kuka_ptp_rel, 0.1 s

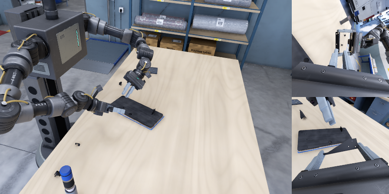R joints 79 67 -111 135 -3 -31 -129, 480 -211 885, 64 57 -51, 77 -50 39, 104. L joints 75 16 -83 88 -36 21 -68, 501 -123 929, -21 -89 -41, -70 -15 70, 15. Torso joints 661. Base. Camera 796 -983 1575, -17 79 -59, 97 25 6

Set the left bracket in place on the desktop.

R: PTP_REL {A1 -2.19, A2 -0.09, A3 0.45, A4 -0.12, A5 3.52, A6 0.71, A7 -5.41}
R: GRIP(94.3)
L: PTP_REL {A1 -0.47, A2 -0.73, A3 0.08, A4 -0.68, A5 0.26, A6 -0.01, A7 0.27}
